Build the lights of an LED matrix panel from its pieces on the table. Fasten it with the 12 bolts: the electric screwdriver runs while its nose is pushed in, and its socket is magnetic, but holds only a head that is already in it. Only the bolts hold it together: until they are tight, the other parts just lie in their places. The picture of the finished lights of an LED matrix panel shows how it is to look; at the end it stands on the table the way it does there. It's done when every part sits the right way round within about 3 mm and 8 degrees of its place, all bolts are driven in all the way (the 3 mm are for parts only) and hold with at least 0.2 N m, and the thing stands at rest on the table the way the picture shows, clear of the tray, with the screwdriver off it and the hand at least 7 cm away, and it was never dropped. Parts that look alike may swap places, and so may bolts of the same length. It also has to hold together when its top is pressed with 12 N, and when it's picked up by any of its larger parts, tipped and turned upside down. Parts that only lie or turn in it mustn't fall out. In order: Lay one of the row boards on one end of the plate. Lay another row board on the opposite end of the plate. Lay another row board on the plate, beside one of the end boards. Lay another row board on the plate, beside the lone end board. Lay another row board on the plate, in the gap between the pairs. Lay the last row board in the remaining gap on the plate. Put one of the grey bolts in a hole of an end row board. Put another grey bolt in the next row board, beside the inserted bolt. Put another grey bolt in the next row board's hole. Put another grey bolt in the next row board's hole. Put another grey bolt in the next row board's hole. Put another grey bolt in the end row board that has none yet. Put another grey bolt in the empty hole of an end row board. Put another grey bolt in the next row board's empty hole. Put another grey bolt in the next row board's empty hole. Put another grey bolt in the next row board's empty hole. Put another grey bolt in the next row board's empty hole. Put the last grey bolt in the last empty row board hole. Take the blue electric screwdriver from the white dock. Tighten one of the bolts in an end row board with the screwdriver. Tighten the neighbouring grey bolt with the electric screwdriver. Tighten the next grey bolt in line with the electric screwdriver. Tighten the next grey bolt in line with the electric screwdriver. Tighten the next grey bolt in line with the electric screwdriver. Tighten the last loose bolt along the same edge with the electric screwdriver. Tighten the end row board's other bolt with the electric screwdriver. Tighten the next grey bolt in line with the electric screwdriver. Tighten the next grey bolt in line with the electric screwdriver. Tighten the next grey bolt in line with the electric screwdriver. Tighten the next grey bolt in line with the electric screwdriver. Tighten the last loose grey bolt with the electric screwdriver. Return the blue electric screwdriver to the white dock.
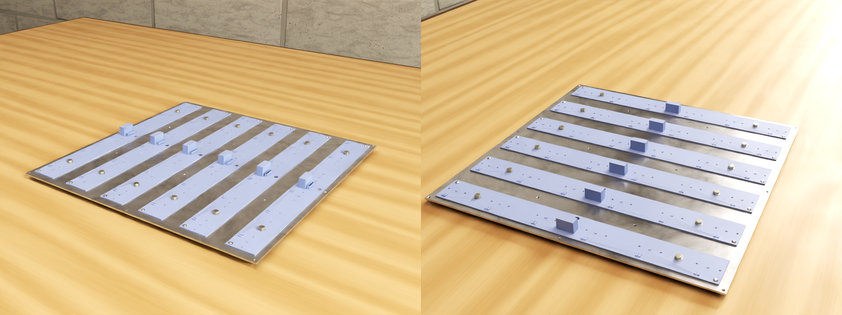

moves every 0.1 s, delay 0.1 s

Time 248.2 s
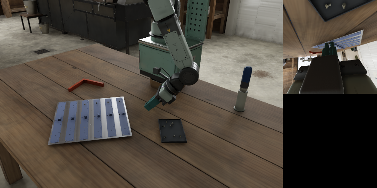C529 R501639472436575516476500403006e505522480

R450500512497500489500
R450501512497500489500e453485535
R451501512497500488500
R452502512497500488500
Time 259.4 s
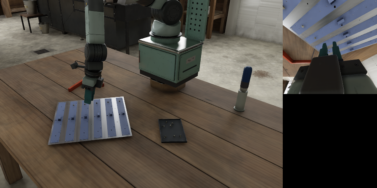C529 R446641484473596504483499401020e465510515

R546500482502498513500
R545500483502497513500
R546500483502497513500
R547499483502497513500
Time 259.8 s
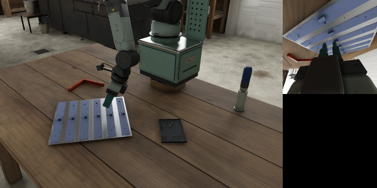C529 R463640477457590505487500401020e477511501

R546498482502497513500e539515466
R545498481501497513500
R547499482501497513500
R546499483501497513500
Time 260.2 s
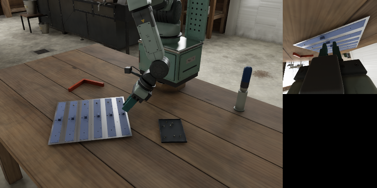C529 R484640469440580505492500400020e494518486

R547500483501497514500
R545501483501497513500
R544503482500497513500e546528484
R541506483500497512500
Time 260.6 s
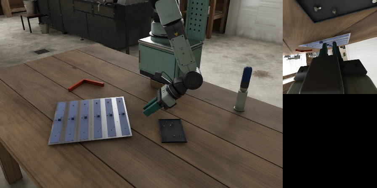C529 R506640461423564503497500400020e521530474

R532513488500498509500
R517517493500499505500
R507516497
R502511499
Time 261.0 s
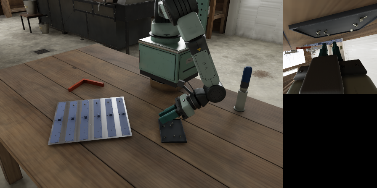C529 R517644456416555501499500400020e531540471

R500505499
hold
hold
hold
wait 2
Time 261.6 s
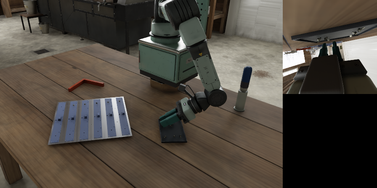C529 R518647456416555501499500400020e532543470

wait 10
R500500500500500500492
R500501500500498500500
R501501500500496500500
R501502500
R501503500
